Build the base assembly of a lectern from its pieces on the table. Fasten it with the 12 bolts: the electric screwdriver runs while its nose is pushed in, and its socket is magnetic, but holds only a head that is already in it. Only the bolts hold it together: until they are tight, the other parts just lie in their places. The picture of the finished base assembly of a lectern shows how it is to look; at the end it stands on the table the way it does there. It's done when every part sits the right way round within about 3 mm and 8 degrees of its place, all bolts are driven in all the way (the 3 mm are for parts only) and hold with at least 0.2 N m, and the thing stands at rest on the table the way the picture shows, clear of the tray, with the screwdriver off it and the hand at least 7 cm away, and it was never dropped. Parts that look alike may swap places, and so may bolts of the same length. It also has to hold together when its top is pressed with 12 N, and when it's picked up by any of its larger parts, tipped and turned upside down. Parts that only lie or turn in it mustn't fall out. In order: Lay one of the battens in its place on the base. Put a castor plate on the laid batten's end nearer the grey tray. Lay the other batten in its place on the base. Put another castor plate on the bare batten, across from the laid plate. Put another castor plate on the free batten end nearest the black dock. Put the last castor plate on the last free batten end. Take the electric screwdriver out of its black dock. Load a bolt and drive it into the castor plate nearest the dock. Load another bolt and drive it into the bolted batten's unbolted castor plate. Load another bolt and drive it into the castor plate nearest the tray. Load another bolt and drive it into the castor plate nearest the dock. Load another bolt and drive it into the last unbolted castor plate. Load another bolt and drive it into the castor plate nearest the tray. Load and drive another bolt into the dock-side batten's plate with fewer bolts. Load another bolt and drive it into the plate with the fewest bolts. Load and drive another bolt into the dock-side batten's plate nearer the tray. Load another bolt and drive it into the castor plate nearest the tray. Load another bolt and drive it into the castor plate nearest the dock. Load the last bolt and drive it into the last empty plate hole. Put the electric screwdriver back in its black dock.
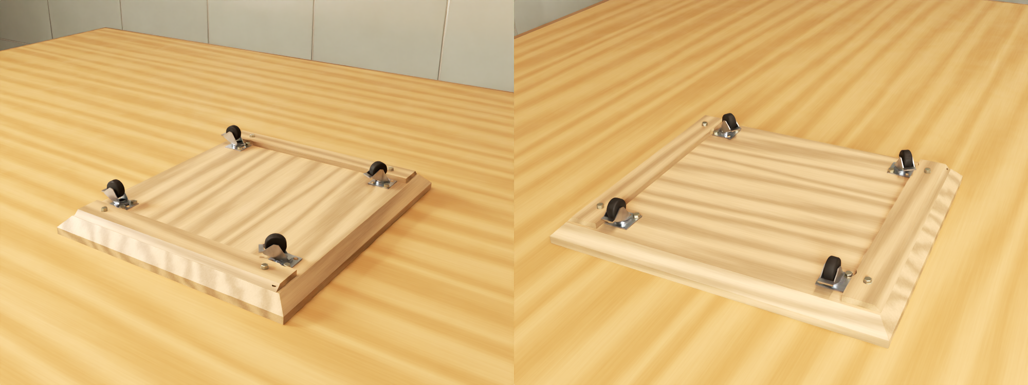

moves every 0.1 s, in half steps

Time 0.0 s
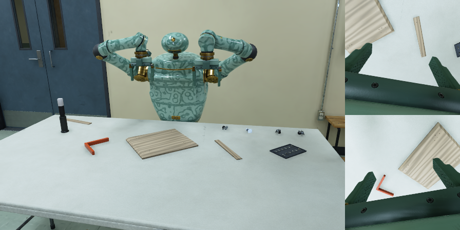C517 R455567625500600500598500479110e392527657 L541566575500600500598500478110e600529612

L499498502
hold
R501498503
R501498503 L502500501
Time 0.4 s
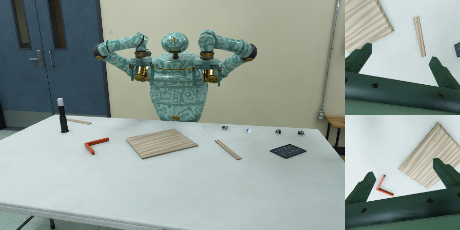C517 R455567625500600500598500479110e392527657 L540566575501600500598500478110e600529612

hold
hold
hold
L499498502
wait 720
B500499498
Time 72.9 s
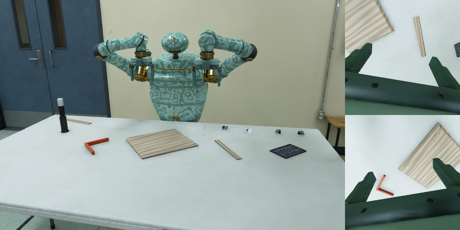C517 R455567625500600500598500479110e392527657 L541566575500600500598500478110e600529612

B500495487
B500489469
B501482453
B501478443
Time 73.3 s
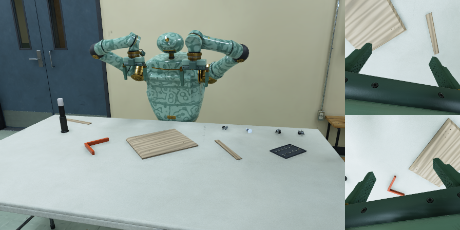C517 R444567631500600500596500471110e383527668 L525566574500600500595500470110e587529606

B500477439
B500479443
B500483455
B500489471
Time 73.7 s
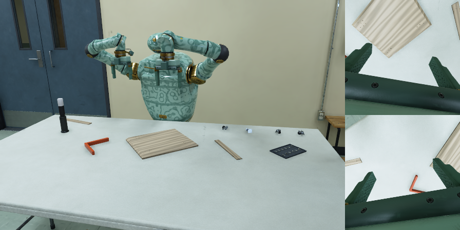C517 R423567645500600499590499456110e369527691 L493566576501600500589499455110e560529597

B501494486
B502494484
B504488468
B505482452
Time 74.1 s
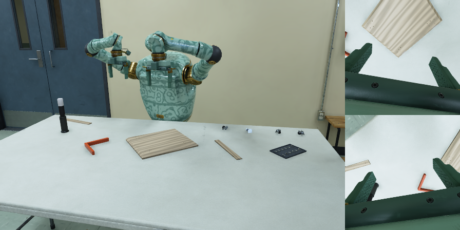C517 R413567653500600500585500448110e364527701 L478566577500600500585500448110e549529594

B506479443
B506478441
B505480446
B504485458
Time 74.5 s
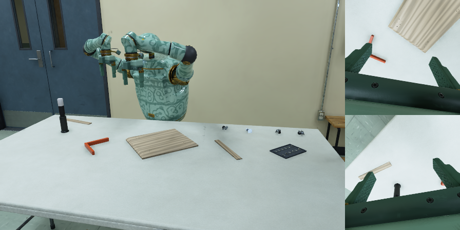C517 R394567670500600500576500435110e354527726 L445566585501600500575499434110e518529590

B503491475
hold
hold
hold
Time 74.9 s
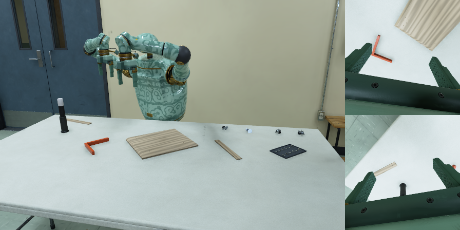C517 R392567673500600500574500433110e353527733 L441566587501600500574500432110e510529589

hold
hold
hold
hold
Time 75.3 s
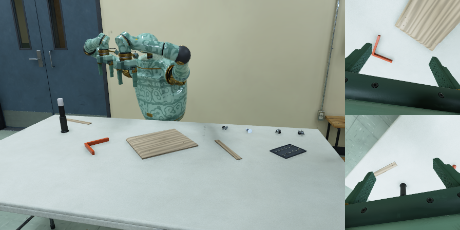C517 R392567673500600500574500433110e353527732 L441566587501600500574500432110e510529589

hold
hold
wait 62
R500500500500502500500 L498500499
R497502501500506500500 L490502492497494503500
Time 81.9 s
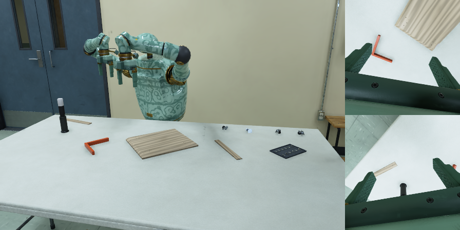C517 R392567673500600500573500432110e353527732 L440566586500600500574500433110e510529589

R493506502500514500500 L480504480491486507500
R488510504500524500500 L462504465484474513500
R483514505500532500460 L444506449480466520460
R477520504500544500460 L428508435475458527460
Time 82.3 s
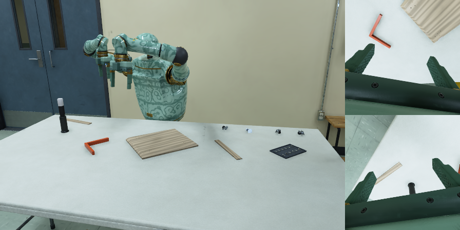C517 R389570674500600500558500419092e351529734 L431568577491599487586501449086e507531589

R473526505500552500460 L416506422470452536460
R471528504500556500467 L407498417467452543460
R469528503499558502500 L402490414464454546460
R469530503499560502500 L396482419463460553468
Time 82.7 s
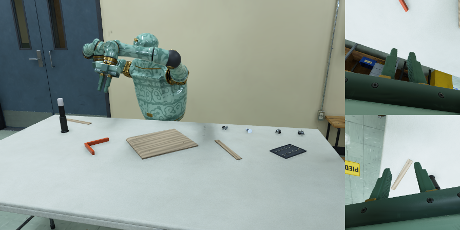C517 R382576674500600500519500402044e349534737 L411567559473586458596520479006e498534588

R469530503500560500500 L393474426462470556500
R471528504500560500500 L388462439459480559500
R470526506500560500500 L385454453459488559500
R470528506500560500500 L384444474457500559500
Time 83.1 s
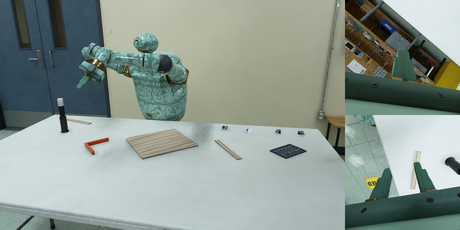C517 R375582675500600500474500403044e347539740 L387559547451555432583552482000e487539588

R468528505500560500500 L385440494456512556500
R468530505499560502500 L391442519456522550500e457530507
R470530506499558502500 L397446543456530543500
R470530506500558500500 L402454568456538537500e462534510
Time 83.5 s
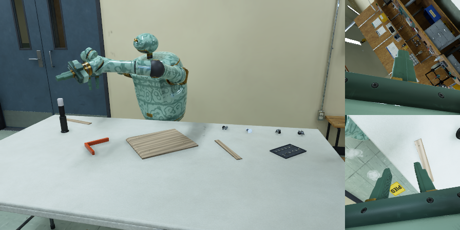C517 R368589676500600500435500424044e345544743 L364548551428513432558565451000e477546590

R469528503500560500500 L410464586457542529500
R468528505499560502500 L419474602457544518500
R468530505499560502500 L427488611459544513500e464534510
R466528505500560500500 L437498619459542506500
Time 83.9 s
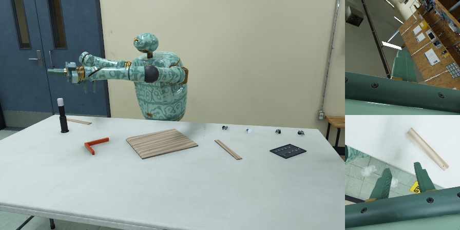C517 R362595677500600500411500455044e344549746 L349543569412488454533553422000e469552592

R468528505500560500500 L445508625459542502500e472528513
R471526504499558502500 L455512626460542500500
R471528504499558502500 L464522627459542495500
R469530503500560500500 L471534626458540493500e477524515
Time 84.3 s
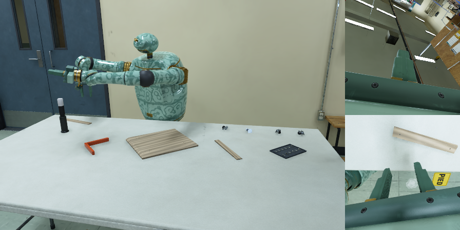C517 R356601678500600500400500498044e343554748 L338547595403481487508527404000e463558595

R468530505500560500500 L477542626457538490500
R470528506499560502500 L486548625455536488500
R472528507499560502500 L492554619454536487500
R471528504500560500500 L498558614451536488500
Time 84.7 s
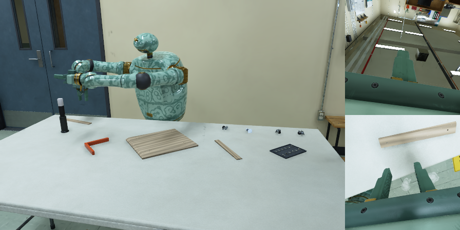C517 R348609678501600500412501547044e343558750 L333559624402493521480491402000e458562599

R471528504500560500500 L504566610449534488500
R471528504500558500500 L510574610447534487500
R469528503499558502500 L517580604444534485500
R469528503499560502500 L522584596439534486500
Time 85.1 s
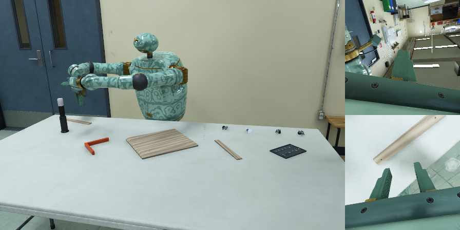C517 R341615679501600500440501580044e343563751 L335575647411516542455458421000e454564603

R470528506500560500500 L528586587437534487500
R470528506500560500500 L535590579432536488500e478470526
R471528504499560502500e500512500 L540590570426536487500
R469528503499560502500 L544592559422536490500
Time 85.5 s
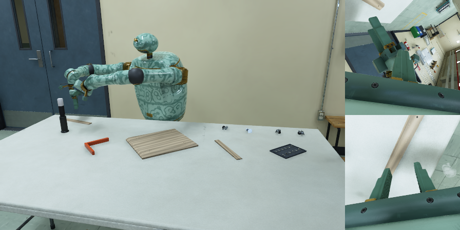C517 R335621679501600499482501598044e342567752 L341595663426548547435433465000e449557609

R470528506500558500500 L546588549422538492500e476448549
R472530507500558500500 L543588535423536495500
R471528502500556500500 L539584521429532495500
R473530503500550500500 L531584514442526496500
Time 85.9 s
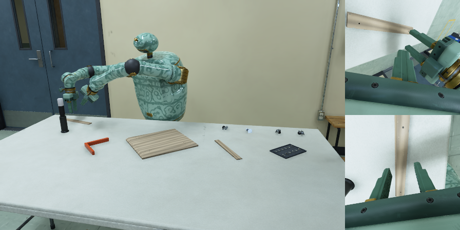C517 R328628680501600499524501597044e343570751 L350614670439573531430432521000e444547620

R477532504499542502500 L524582509456520499500e477500545
R484534503499530502500 L514576507472512500500e482530521
R491530501500520500500 L509570505485506499500e485548505
R494528500500510500500 L503558503e491552497
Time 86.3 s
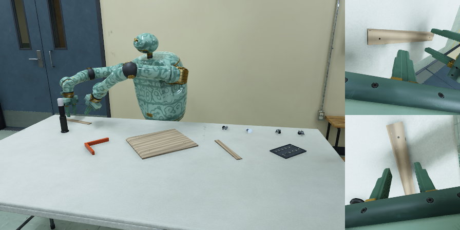C517 R325635680501600499543500590044e343574751 L352630671442578522432438539000e439552625

R496520499499504502500 L500540500498500499500e496544492
R502512501 L502524501
R502506501 L503512499e500520494
L502504501
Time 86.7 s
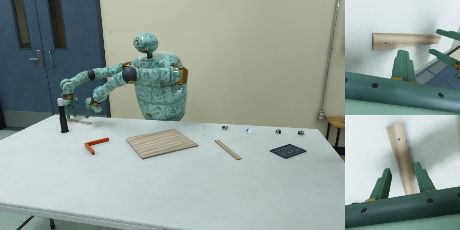C517 R324638680500600499544501590044e343575751 L353635671442578522431438539000e439559624

hold
hold
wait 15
R503502503503500499500 L502502501
R505504504 L503506499e502512494
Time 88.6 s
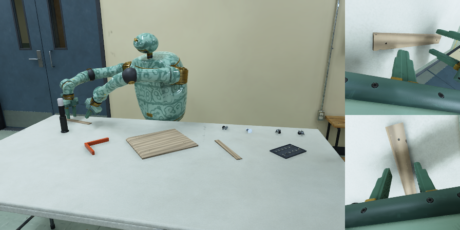C517 R325638680501600500544500590044e343575750 L353636671442578522431438539000e439559624

R503506503503500499500 L503508497
R504508501502500501500 L503508497e503516491
R502510501 L503508499
R500510500 L503510499
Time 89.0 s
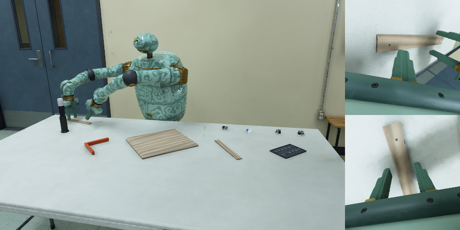C517 R325640681501600501544499590044e343576750 L353638671442578522431438539000e439562622

R499508502 L503508497
R502508501 L505508498e503516492
R502508501 L503506499
R503508499
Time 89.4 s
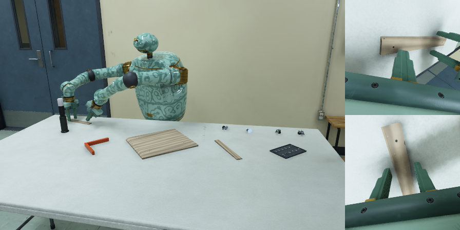C517 R325642681501600501544499590044e343577750 L354640670442579522431439539000e440565621

R500506500
R500504500
R500504500
R502504501 L502500501
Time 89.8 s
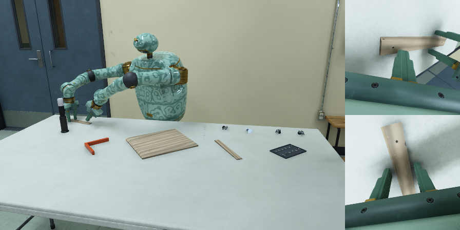C517 R325644680501600501544499590044e343578749 L354640670442578522431438539000e440565621

R502504501
R502504501
R502498501
hold
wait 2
